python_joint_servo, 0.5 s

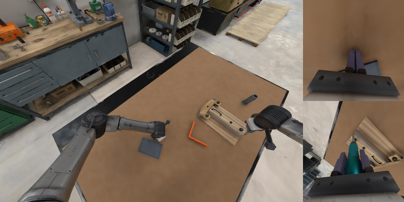R joints 60 87 -78 116 60 -88 32, 376 -549 224, 1 -41 -91, -1 91 -41, 34. L joints 62 9 -108 92 60 -71 -141, 376 -41 12, 0 0 -100, -82 -58 0, 2. Torso joints 391. Base. Head 0 60. Camera 227 0 764, 50 0 -87, 0 -100 0
right.servo_j([1.054, 1.520, -1.354, 2.019, 1.052, -1.530, 0.566])
right.gripper.move(0.034)
left.servo_j([1.087, 0.152, -1.893, 1.614, 1.044, -1.239, -2.466])
left.gripper.move(0.002)
torso.move(0.391)
base.move(0.000, 0.000, 0.000)
head.move(0.001, 1.046)

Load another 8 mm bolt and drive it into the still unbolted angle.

right.servo_j([1.075, 1.512, -1.322, 2.074, 1.085, -1.587, 0.601])
right.gripper.move(0.000)
left.servo_j([1.101, 0.179, -1.863, 1.660, 0.993, -1.203, -2.417])
left.gripper.move(0.000)
